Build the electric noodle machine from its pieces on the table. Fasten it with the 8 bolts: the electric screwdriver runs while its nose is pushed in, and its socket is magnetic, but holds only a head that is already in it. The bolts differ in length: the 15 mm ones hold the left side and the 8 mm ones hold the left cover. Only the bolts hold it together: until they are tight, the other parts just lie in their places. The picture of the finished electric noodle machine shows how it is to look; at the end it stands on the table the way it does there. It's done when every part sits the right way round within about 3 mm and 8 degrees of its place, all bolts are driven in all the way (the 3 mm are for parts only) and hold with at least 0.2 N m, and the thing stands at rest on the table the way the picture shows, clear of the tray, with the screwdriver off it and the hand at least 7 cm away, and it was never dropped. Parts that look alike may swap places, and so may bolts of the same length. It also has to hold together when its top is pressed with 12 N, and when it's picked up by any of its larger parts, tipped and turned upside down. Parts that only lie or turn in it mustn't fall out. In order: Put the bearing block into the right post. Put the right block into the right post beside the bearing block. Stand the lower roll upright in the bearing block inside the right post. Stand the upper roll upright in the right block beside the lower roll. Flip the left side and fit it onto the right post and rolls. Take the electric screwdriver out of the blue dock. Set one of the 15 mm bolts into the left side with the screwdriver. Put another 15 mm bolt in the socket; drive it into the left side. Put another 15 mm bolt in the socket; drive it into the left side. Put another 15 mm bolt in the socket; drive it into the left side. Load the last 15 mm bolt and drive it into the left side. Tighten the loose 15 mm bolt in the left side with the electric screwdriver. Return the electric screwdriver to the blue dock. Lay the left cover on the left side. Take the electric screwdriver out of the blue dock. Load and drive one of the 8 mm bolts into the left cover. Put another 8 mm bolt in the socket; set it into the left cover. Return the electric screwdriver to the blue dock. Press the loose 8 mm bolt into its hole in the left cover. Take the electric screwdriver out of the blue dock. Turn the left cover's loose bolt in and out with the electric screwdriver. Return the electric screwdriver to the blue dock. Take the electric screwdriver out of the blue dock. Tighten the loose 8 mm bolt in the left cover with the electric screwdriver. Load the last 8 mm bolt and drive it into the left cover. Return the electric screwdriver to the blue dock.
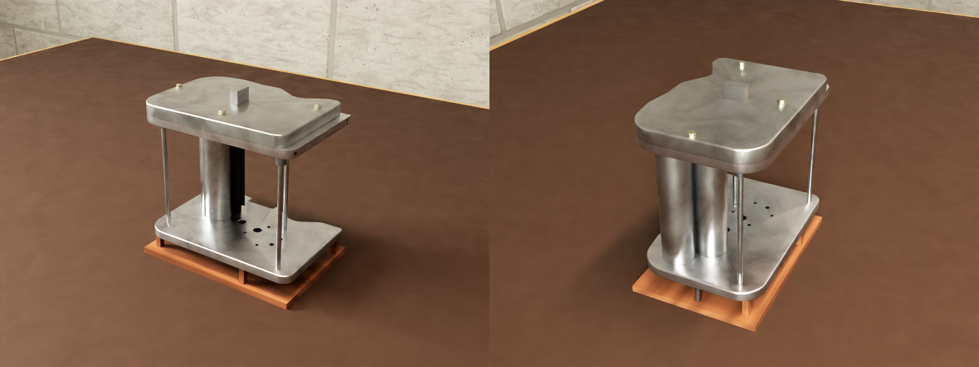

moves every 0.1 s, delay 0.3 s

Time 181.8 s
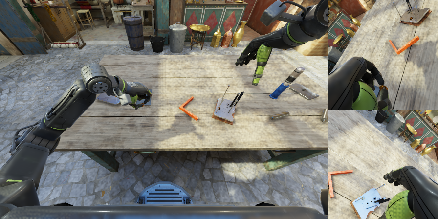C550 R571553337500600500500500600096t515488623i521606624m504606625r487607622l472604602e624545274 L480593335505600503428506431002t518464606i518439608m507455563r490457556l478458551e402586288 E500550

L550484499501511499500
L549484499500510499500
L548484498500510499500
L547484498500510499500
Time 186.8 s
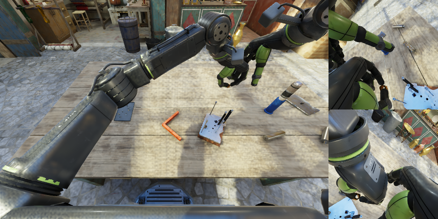C550 R568553342500600500501500600096t515488623i521606624m504606625r487607622l472604602e620544278 L559568341506600500401506485002t519464606i518439608m507455563r490457556l478458551e465548315 E500550

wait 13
L499502499
L498507499e498501501
L498515499e494502502
L498522499e493503502
L498530499e493504502
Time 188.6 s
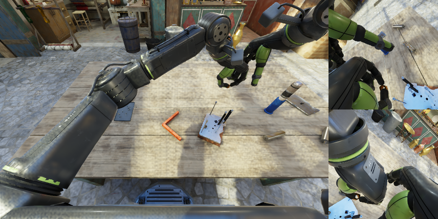C550 R568553342500600500501500600096t515488623i521606624m504606625r487607622l472604602e620544278 L559569341506600500401506485002t519464606i518439608m507455563r490457556l478458551e465549315 E500550

Re500501499 L499534498500501500500e493504502
L500534498e495503501
L499530498e497504501
L499517498
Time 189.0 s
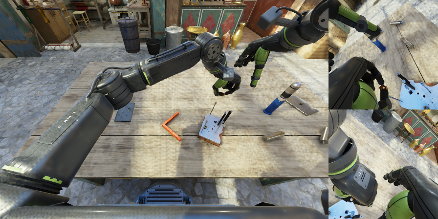C550 R569557339500600500502500600096t515488623i521606624m504606625r487607622l472604602e621548275 L559585339506600500401506486002t519464606i518439608m507455563r490457556l478458551e462554314 E500550

L499514498e500501500
L499506499
hold
hold
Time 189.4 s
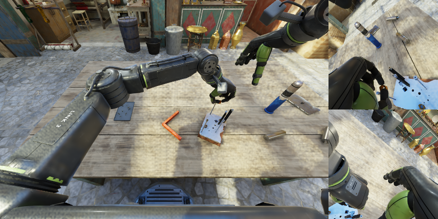C550 R568552342500600500501500600096t515488623i521606624m504606625r487607622l472604602e620544278 L558591341505600500401505486002t519464606i518439608m507455563r490457556l478458551e460550317 E500550

hold
hold
hold
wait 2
L499499499
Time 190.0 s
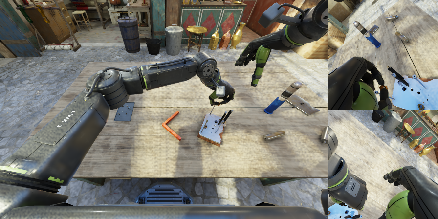C550 R568553342500600500501500600096t515488623i521606624m504606625r487607622l472604602e621544278 L558593341506600500401505486002t519464606i518439608m507455563r490457556l478458551e459551317 E500550

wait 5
Lt499495498
hold
hold
Lt500494497
hold
hold
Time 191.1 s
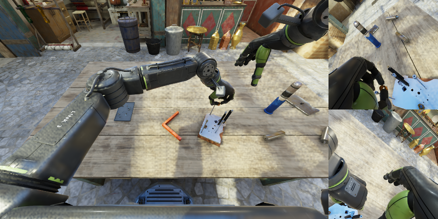C550 R568553342500600500501500600096t515488623i521606624m504606625r487607622l472604602e621544278 L558593341506600500401505486002t518465606i518440608m507455563r490457556l478458551e459551317 E500550

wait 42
L499500499
L498503499t501493496
L497507500
L495511500
L495515500t500494497
L495520500
